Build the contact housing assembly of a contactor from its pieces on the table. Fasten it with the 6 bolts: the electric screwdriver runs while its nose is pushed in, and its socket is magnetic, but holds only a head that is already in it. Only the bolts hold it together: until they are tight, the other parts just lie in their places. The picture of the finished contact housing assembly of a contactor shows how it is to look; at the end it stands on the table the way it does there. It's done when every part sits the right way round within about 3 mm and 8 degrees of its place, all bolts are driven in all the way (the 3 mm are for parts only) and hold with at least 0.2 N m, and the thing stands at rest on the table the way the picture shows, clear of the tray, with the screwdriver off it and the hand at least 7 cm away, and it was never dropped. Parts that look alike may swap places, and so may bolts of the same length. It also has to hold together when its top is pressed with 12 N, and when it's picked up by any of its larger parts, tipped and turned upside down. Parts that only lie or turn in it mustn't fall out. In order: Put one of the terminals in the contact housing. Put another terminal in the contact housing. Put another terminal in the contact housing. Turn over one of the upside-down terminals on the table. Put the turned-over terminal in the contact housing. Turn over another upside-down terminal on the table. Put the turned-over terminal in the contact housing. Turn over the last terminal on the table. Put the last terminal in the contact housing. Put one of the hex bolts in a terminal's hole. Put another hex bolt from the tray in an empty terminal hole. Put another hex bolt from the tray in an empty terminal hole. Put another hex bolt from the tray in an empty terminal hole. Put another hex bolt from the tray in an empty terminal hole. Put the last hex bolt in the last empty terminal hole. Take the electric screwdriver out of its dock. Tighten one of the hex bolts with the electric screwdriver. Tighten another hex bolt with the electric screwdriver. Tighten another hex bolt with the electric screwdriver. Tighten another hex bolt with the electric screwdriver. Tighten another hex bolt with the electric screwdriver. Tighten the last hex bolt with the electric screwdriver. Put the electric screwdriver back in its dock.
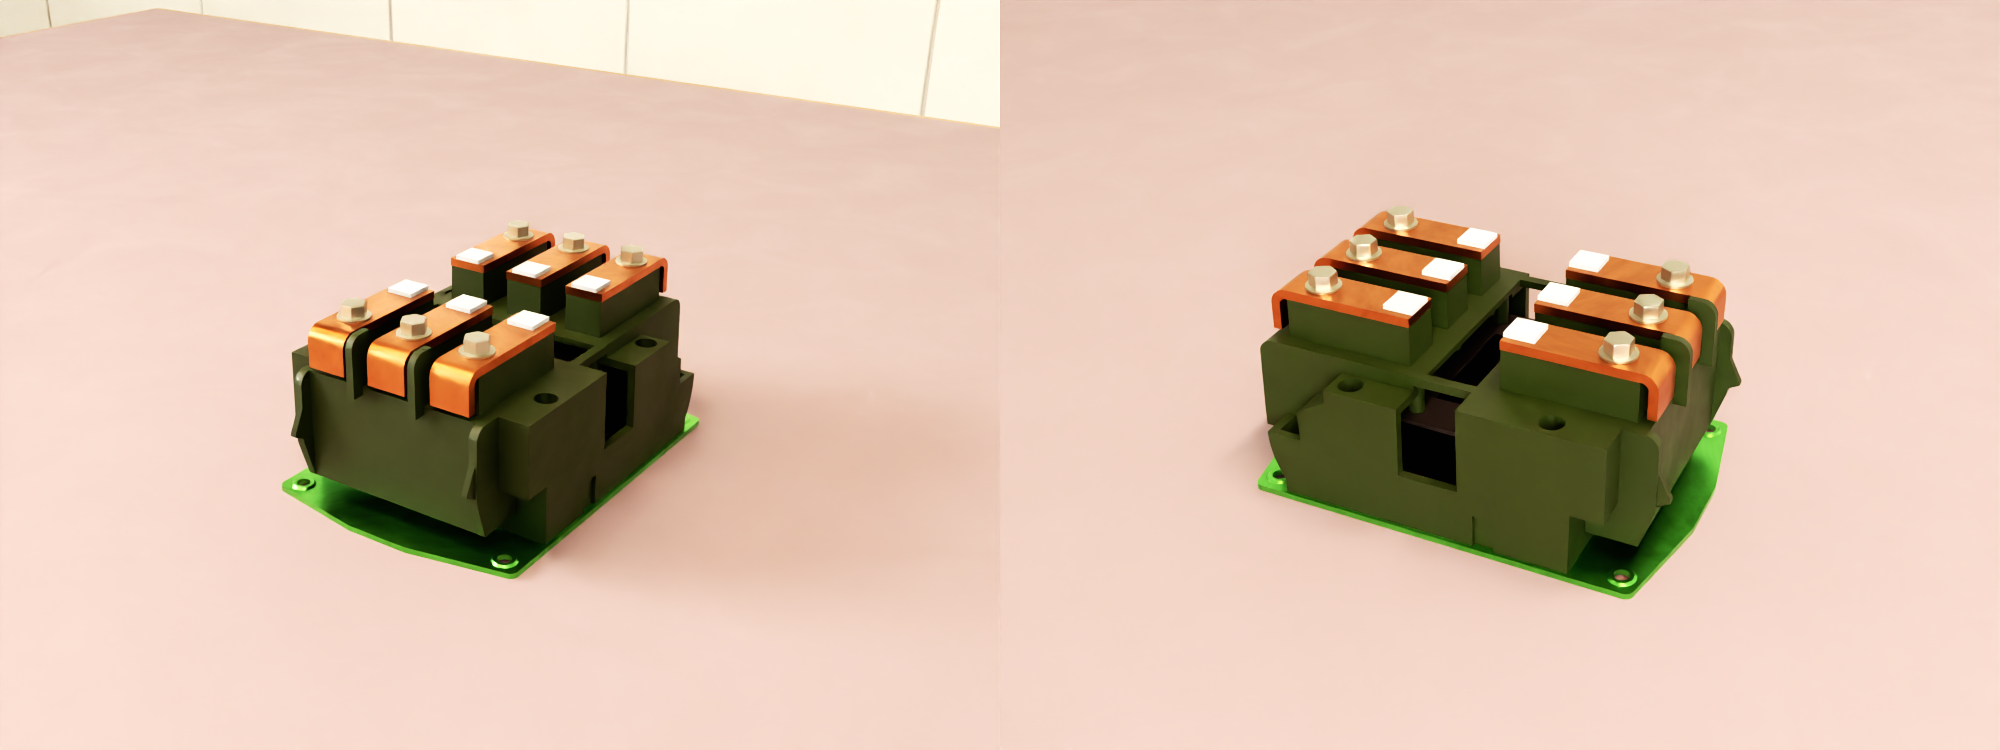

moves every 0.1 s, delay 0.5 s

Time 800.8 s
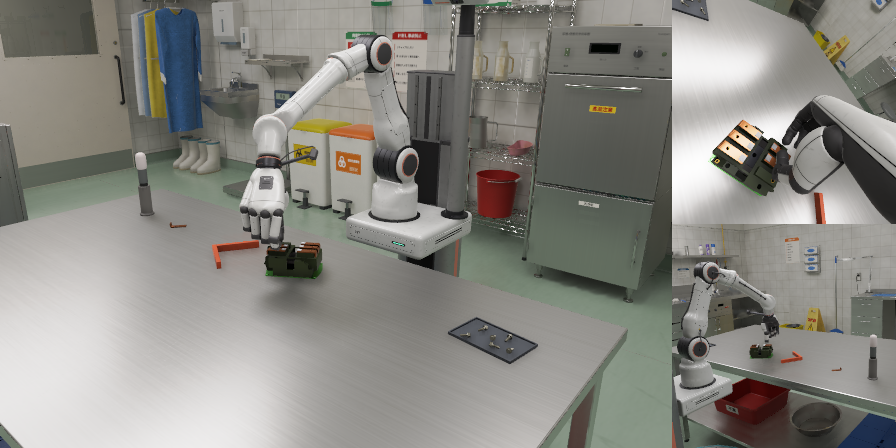C518 R465626589502599511495511401002t525549655i525584656m509562604r486557593l470555584e527514679

hold
hold
hold
hold
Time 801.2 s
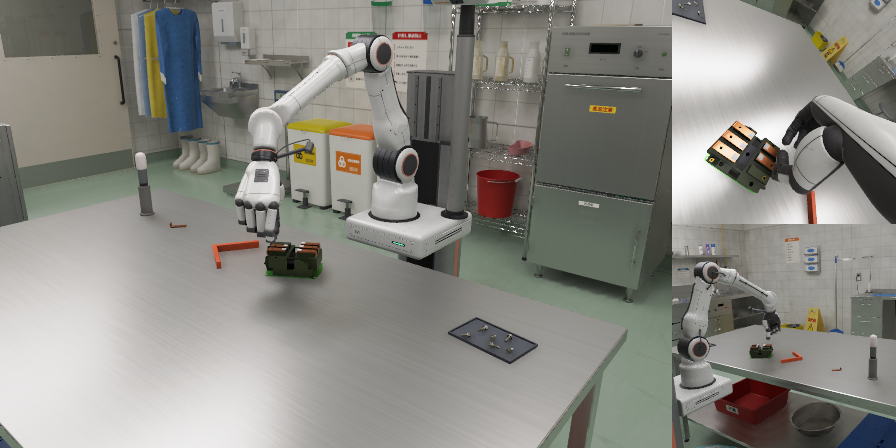C518 R462622589503599511495511401002t525549655i525584656m508561605r486557594l470555585e527514679

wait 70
R500491501
R500482501
R500476501
R500476501
R500484501
R500493501
hold
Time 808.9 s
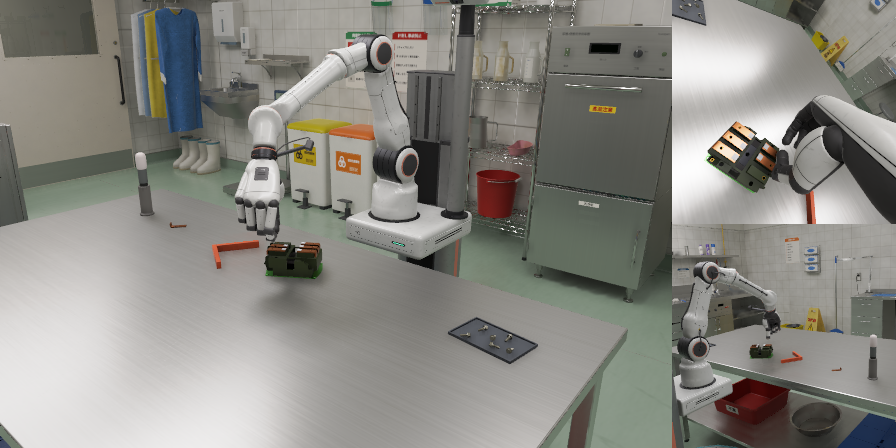C518 R462620589502599511495511401002t525549655i525584656m508561605r486557594l470555585e528513680

hold
hold
B500498500
B501494500
